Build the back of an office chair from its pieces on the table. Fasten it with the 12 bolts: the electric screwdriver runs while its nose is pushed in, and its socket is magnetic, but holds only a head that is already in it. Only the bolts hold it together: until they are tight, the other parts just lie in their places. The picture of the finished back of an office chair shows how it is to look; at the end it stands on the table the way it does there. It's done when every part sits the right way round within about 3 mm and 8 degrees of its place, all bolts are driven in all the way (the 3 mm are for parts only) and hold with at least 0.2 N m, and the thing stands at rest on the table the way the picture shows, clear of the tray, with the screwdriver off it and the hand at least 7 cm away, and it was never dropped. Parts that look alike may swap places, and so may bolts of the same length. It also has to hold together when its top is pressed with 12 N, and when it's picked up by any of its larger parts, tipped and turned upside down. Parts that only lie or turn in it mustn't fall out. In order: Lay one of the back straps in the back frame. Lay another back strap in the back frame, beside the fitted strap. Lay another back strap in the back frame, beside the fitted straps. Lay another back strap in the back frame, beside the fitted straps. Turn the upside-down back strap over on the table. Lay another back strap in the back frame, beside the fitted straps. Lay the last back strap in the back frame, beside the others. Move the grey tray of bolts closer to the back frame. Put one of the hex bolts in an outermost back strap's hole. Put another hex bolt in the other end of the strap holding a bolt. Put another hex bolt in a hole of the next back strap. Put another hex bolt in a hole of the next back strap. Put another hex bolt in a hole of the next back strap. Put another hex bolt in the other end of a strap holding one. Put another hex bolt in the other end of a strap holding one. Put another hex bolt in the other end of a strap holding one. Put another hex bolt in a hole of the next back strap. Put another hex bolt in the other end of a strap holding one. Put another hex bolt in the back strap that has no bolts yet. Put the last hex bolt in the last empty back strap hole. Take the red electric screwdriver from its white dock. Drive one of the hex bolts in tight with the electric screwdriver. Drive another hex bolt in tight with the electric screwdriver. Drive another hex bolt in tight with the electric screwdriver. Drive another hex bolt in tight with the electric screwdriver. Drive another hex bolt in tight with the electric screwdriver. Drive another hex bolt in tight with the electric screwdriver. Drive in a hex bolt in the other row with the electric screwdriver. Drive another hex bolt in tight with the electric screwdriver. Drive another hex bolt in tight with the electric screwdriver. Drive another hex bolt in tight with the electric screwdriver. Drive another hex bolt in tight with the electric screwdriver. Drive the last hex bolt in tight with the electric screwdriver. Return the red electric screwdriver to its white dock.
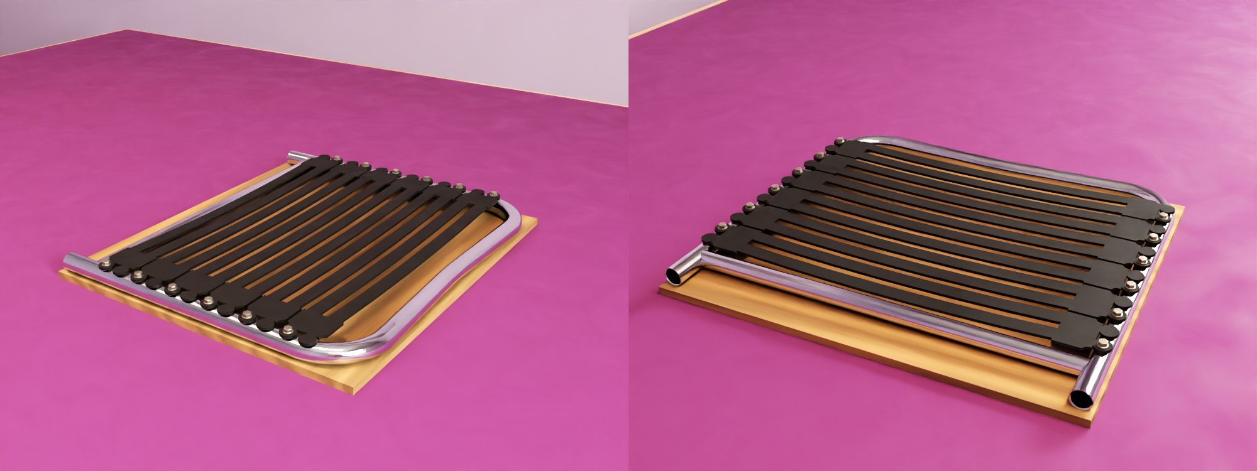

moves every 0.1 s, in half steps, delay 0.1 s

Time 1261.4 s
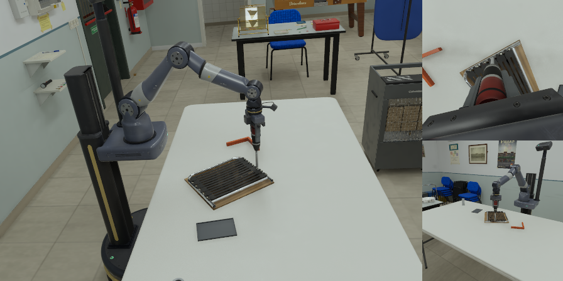C529 R530704615499600500530500405037e457607637

R504486492500510500500
R507484482
R511488476
R513492473
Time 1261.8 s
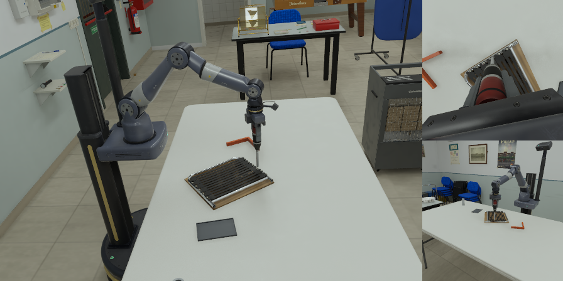C529 R531702613499600500525500403037e458608636

R511496478
R507498484
R504502490
R502502494
